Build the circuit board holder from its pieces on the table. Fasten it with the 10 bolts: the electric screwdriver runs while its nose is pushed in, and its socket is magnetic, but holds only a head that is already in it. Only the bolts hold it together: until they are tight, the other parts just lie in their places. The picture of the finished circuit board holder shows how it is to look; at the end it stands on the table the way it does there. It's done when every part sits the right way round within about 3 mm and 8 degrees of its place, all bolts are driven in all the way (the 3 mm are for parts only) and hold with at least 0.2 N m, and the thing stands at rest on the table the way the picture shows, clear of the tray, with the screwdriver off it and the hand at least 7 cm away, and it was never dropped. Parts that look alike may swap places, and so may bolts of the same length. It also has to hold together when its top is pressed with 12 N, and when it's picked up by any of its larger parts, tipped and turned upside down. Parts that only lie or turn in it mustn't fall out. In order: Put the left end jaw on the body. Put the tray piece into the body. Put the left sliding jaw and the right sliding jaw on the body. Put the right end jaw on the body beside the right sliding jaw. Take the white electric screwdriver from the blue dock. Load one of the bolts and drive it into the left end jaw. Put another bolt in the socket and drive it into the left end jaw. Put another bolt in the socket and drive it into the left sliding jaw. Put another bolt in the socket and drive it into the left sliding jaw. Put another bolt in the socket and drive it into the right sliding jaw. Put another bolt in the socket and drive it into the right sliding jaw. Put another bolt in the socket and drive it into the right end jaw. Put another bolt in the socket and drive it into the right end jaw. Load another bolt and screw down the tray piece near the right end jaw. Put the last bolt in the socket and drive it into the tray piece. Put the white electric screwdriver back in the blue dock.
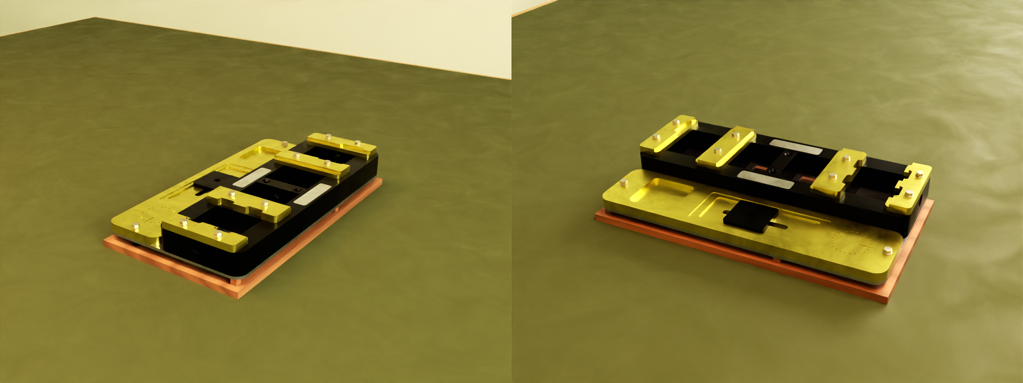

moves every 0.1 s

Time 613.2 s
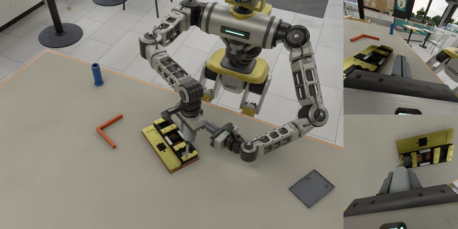C547 R517718424500600500444500583038e483666487 L533734454431512571572500570001e634715448

hold
hold
hold
hold
hold
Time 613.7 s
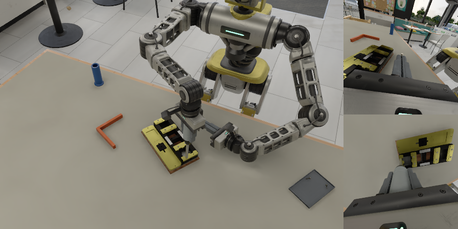C547 R517718424500600500444500583038e483666487 L533734454431512571572500570001e634715448

hold
hold
hold
hold
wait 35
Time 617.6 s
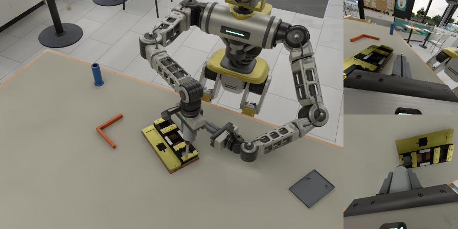C547 R517718424500600500444500583038e483666487 L533734454431513571572500570001e634715448

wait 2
R500506500
R500502500
R500497500
R500492501
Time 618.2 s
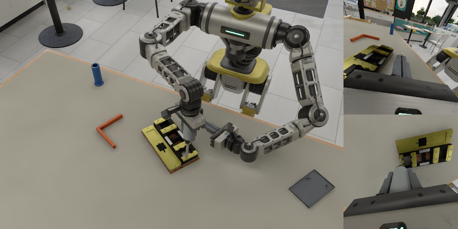C547 R517717424500600500444500583038e483665487 L533734454431512571572500570001e634715448

R502483504
R504471508
R507464512
R509462516
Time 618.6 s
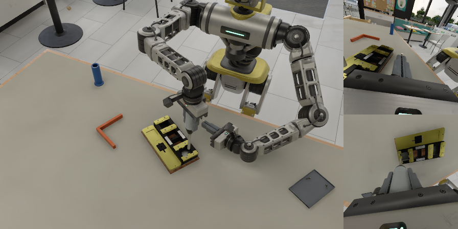C547 R519704428500600500444500583038e481660488 L533734454431512571572500570001e634715448

R513462522
R516466527
R519474533
R521483537e492481511
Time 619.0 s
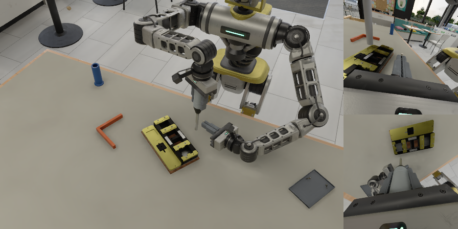C547 R527691441500600499444500583038e478653491 L533734454431512571572500570001e634715448

R520491537
R518497532
R513500523
R508500514
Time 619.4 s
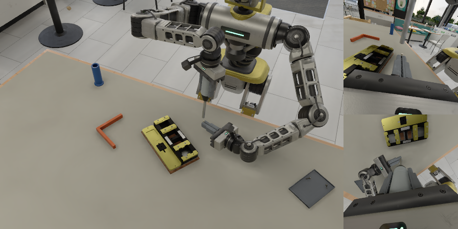C547 R533690453500600499444500583038e476649495 L533734454431512571572500570001e635715448

R504499506
hold
hold
hold
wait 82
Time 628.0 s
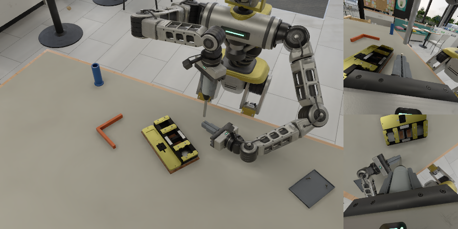C547 R534690454500600500444500583038e476649495 L533734454431512571572500570001e634715448

R500501500
R500503500
R500506500
R500508500
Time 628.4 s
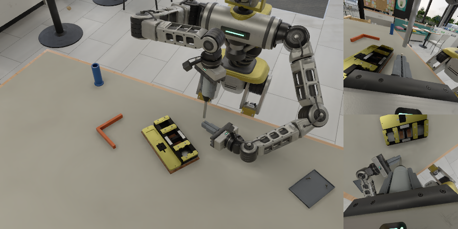C547 R534693454500600500444500583038e475650495 L533734454431512571572500570001e634715448

R500509500
R500508500
R500507500
R500505500
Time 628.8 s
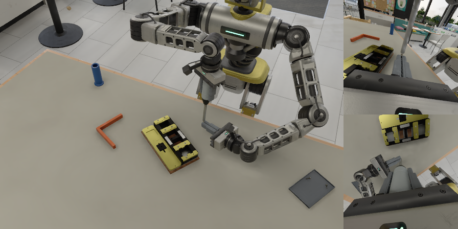C547 R534696454500600500444500583038e475652494 L533734454431512571572500570001e634715448

R500503500
R500502500
R500503500
R500503500
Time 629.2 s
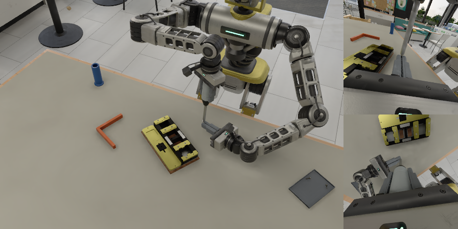C547 R534698454500600500444500583038e475653494 L533735454431513571572500570001e635715448

R500504500
R500505500
R500505500
R500505501
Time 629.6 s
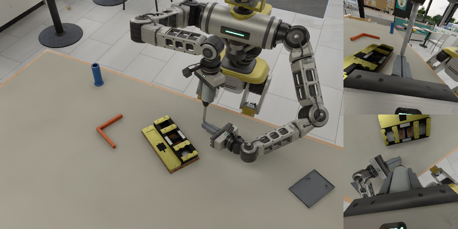C547 R534699454500600500444500583038e475653494 L533735454431513571572500570001e635715447

R500505501
hold
hold
R500503500
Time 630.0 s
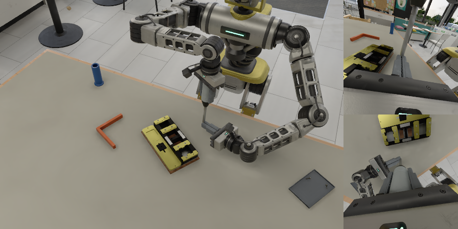C547 R534699454500600500444500583038e474653494 L533734454431513571572500570001e634715447

hold
R500502500
R500501500
R500500500
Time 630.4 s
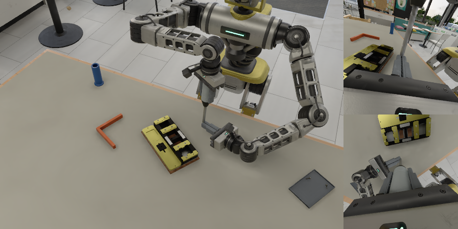C547 R534699454500600500444500583038e475653494 L533734454431513571572500570002e634715447

hold
R500500500
hold
hold
hold
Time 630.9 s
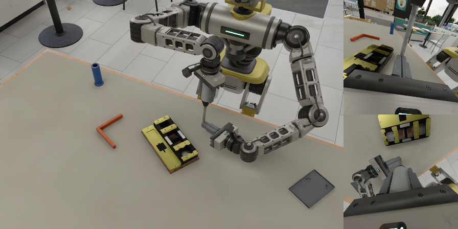C547 R534699454500600500444500583038e475653494 L533734454431513571572500570001e634715447

hold
hold
hold
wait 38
L500499501501500500514
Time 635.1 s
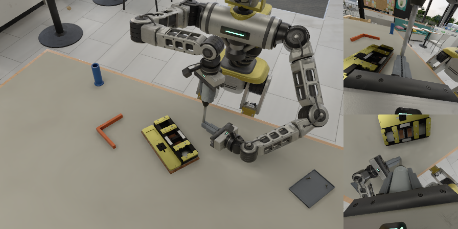C547 R534699454500600500444500583038e475653494 L533734454431513571572500570001e635715448

L500499501501500500509
hold
hold
hold
R501498500 L502500498
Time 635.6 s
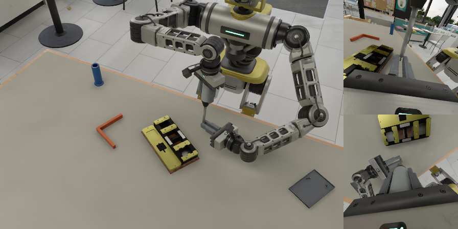C547 R534699454500600500444500583038e475653494 L533734454431512571572499570010e634715448

R500496500 L503500497
R500493500e501493501 L505501495
R500491499 L507501493500500499500
R498493495 L512502491501499494500
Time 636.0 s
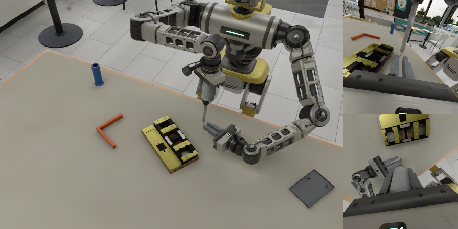C547 R534697453500600500444500583038e475651494 L536734451431513571571498570010e635714447

R495496489 L516503488502497487500
R492503479 L521504487503494478500
R489510470 L526505486505491469500
R486516463 L530507485506488464500
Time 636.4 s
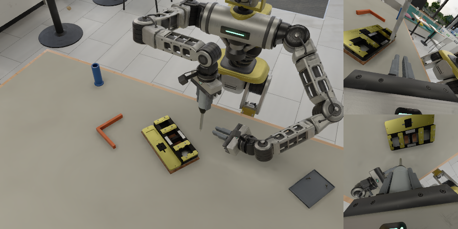C547 R530699443500600500444500583038e477653492 L546736446433535565557468576010e644706444

R484519460 L532508485506486461500
R486520465 L533507485505482460500
R490517474 L533507485504479461500
R494512485 L534506485503476463500
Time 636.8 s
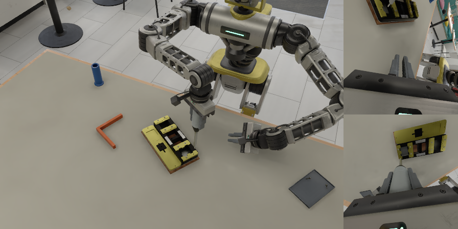C547 R524708429500600500444500583038e482658488 L561740439446567551506442582010e654692442

R497507493 L535506484501473465500
R499503497 L535506484499471467500
L534505483498469468500
L534504482496467471500
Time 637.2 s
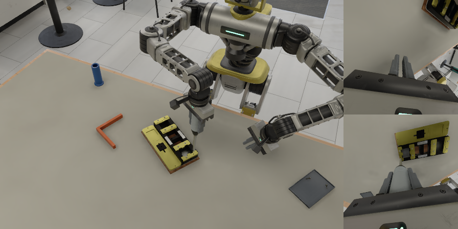C547 R524710428500600500444500583038e483659487 L576742432467590530443456570010e660682443

L535504482494465473500
L537504483493463476500e509487504
L537503483493462479500
L537502483494460484500
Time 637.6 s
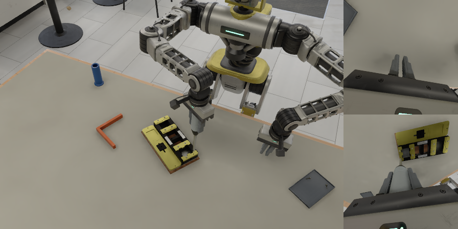C547 R524709428500600500444500583038e483659487 L593743424490599508405488528010e664677445

L538502483495458488500
L538502484497457491500
L537502484498456494500
L537503484499456497500
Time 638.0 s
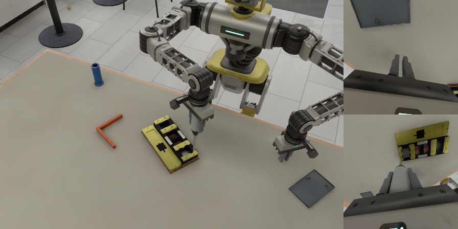C547 R524710428500600500444500583038e483659487 L610744417500600500407500463010e671675450

L537502484500456499500
L537502485500456499500
L536503485500456500500
L533506486500457500500
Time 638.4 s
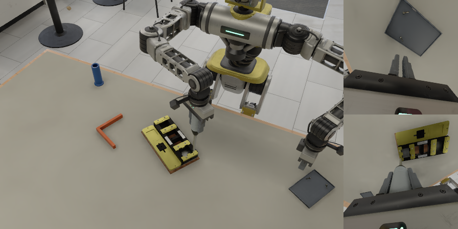C547 R524709428500600500444500583038e483659487 L626746411500600500451500413010e677674457

L530510488500460500500
L523514490500467500500
L516516493500476500500
L508513497500486499500
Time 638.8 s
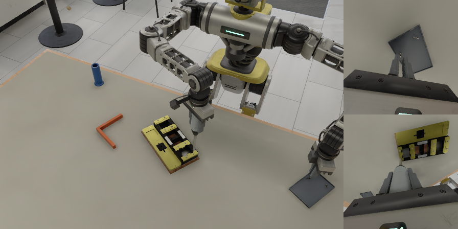C547 R524709428500600500444500583038e483659487 L635752407500600501493501400010e679674459

L503509499500493499500
hold
L500501500
hold
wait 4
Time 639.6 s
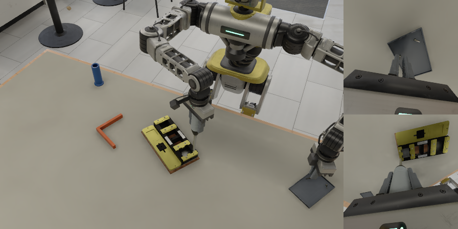C547 R524709428500600500444500583038e483659487 L635753407501600501497501400010e678674459

hold
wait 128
R500501500
R500503500
R500504501
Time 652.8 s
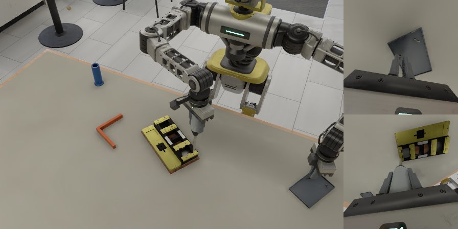C547 R524710428500600500444500583038e483660487 L635753407501600501497501400010e678674459

R500505501
R500505500 L500500500
R500504500
R500503500
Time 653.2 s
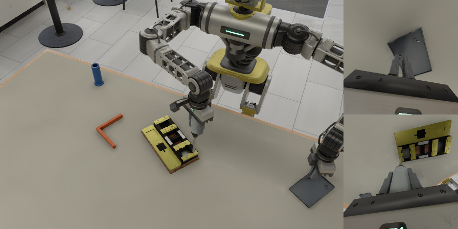C547 R524713428500600500444500583038e483661487 L635753407501600501497501400010e678674459

R500502500
R500501500
R500501500
R500501500
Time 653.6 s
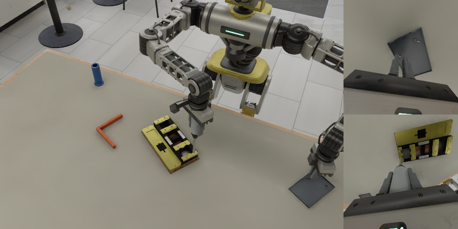C547 R524714428500600500444500583038e483662487 L635753407501600501497501400010e678674459

hold
hold
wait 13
R500500500
R500502500
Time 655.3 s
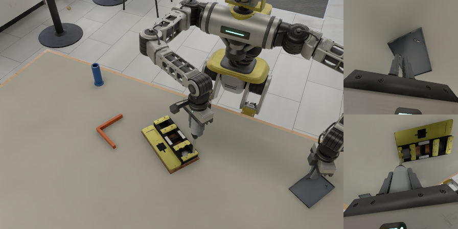C547 R524715428500600500444500583038e483662487 L635753407501600501497501400010e678674459

R500505500
R500506500
R500506500
R500507500
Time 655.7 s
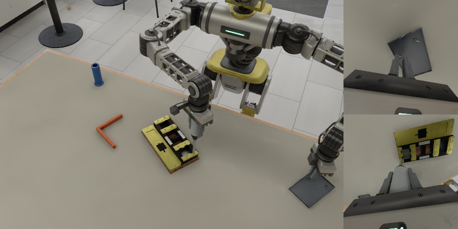C547 R524716428500600500444500583038e483663487 L635753407501600500497500400010e678674459

R500506500
hold
hold
hold
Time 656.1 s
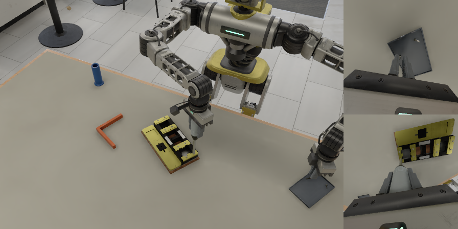C547 R524717428500600500444500583038e483663487 L635753407501600501497501400010e678674459

hold
R500505500
R500506500
hold
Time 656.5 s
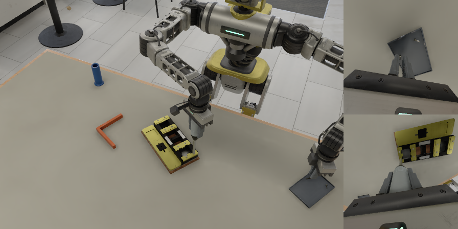C547 R524717428500600500444500583038e483663487 L635753407501600501497501400010e678674459

R500506500 L500501500
R500506500 L500503500
R500507500 L501505500
L501506499
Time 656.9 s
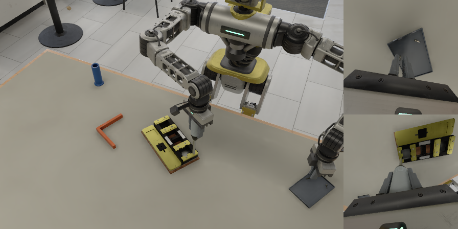C547 R524717428500600500444500583038e483663487 L635755407500600500497500400010e678675459

L502507499
L501508500
L501507500
R500507500 L500505500
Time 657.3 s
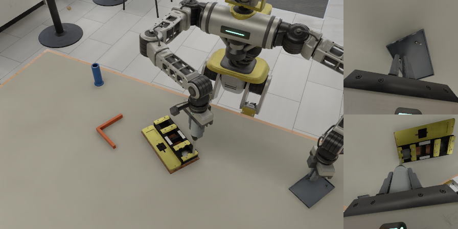C547 R524717428500600500444500583038e483663487 L636758407500600501497501400010e678675458

L500504500
L500503500
L500502499
R500507500 L500502499
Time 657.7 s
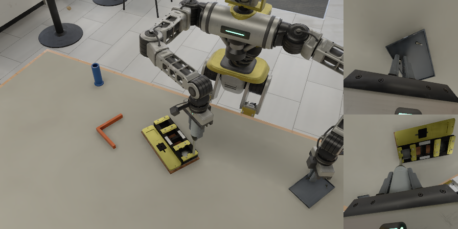C547 R524717428500600500444500583038e483663487 L636759407501600500497501400010e678676458

hold
hold
L500500500499500500490
R500507500
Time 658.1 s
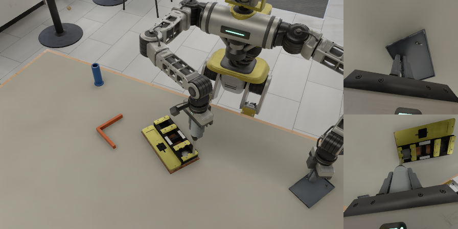C547 R524717428500600500444500583038e483663487 L636759407501600500497500400006e678676458

hold
hold
hold
R500507500 L502501499
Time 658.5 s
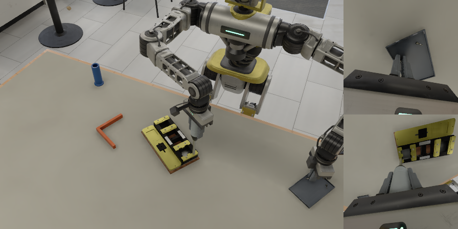C547 R524717428500600500444500583038e483663487 L636759407501600500497500400006e678676458

L504501499
L506501499
L506501500
L506501500
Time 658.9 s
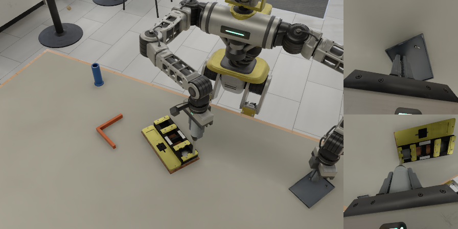C547 R524718428500600500444500583038e483663487 L638759407500600499497499400006e679675459

R500507500 L505501499
L505500499
L505500499
R500507500 L503501499
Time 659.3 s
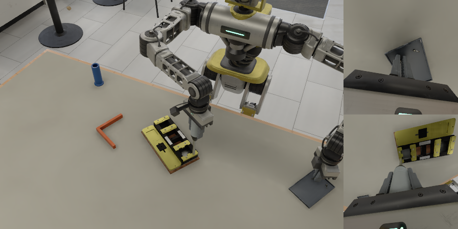C547 R524718428500600500444500583038e483664487 L641759407501600500497500400006e679675460

L501501499501500500514
L500500500501500500504
hold
L498500499
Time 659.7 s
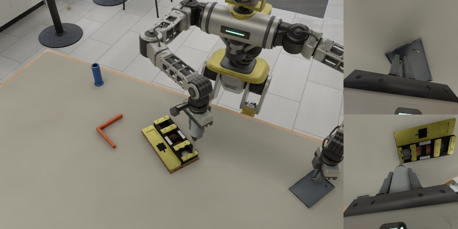C547 R524718428500600500444500583038e483664487 L641759407500600500497500400010e679675460

L495500499
R500507500 L494500500
L494501500
L494501500
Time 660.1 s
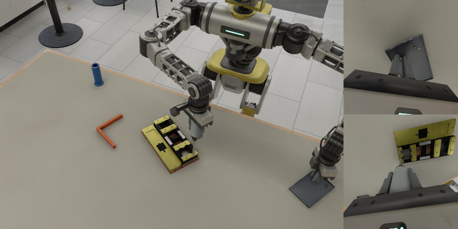C547 R524718428500600500443500582038e483664487 L638759407500600500497500400010e679675459

L494501500
L494500500
L495500500
L497502499e499497498
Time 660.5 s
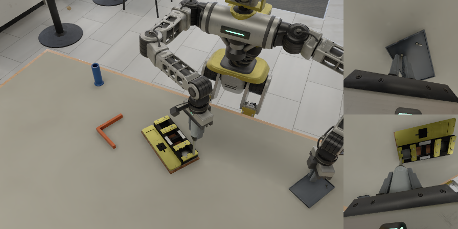C547 R524718428500600500444500583038e483664487 L636759407500600500497500400010e678676458

L499504499
hold
hold
L500502501500500500490
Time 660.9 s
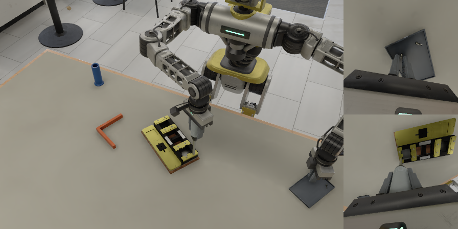C547 R524718428500600500444500583038e483664487 L636759407500600500497500400007e677675457

hold
hold
hold
hold
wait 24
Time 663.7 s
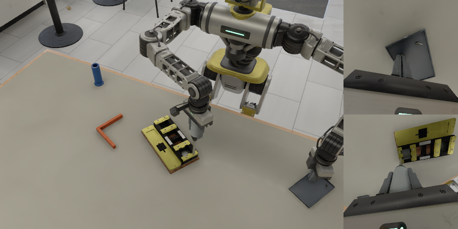C547 R524718428500600500444500583038e483664487 L636759407500600500497500400001e678675458

hold
hold
hold
hold
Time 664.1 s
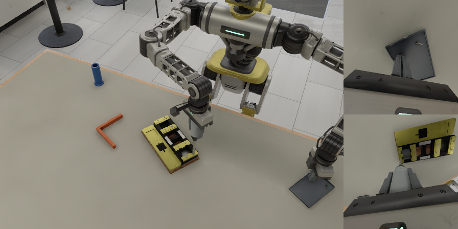C547 R524718428500600500444500583038e483664487 L636759407500600500497500400001e678675458

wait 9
L500500500
L500498500
L499494500500501500500
L498489501500503500500
